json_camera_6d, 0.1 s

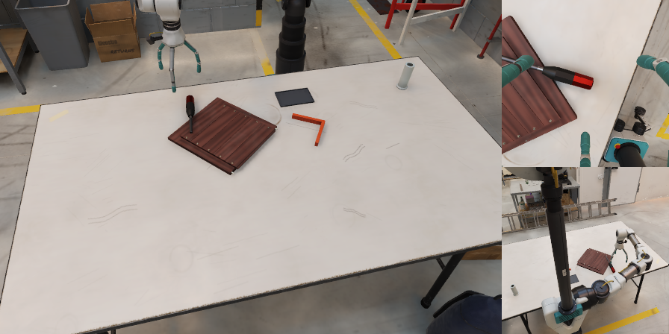R -277 -350 1448, -4 63 77, 6 -77 63, 155, tips 0 -85 200, 73 42 200, -71 41 200. Base. Camera 1783, 1 -66 -76
{"arm": {"position": [-0.277, -0.350, 1.448], "rotation": [-0.997, -0.074, 0.006, 0.061, -0.770, 0.635], "gripper": 0.155, "thumb": [0.000, -0.085, 0.200], "index": [0.073, 0.042, 0.200], "middle": [-0.071, 0.041, 0.200]}, "base": [0.000, 0.000, 0.000]}

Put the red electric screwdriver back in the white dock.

{"arm": {"position": [-0.267, -0.338, 1.453], "rotation": [-0.923, -0.314, 0.220, 0.382, -0.702, 0.601], "gripper": 0.134, "thumb": [0.000, -0.073, 0.200], "index": [0.063, 0.036, 0.200], "middle": [-0.062, 0.036, 0.200]}, "base": [0.000, 0.000, 0.000]}
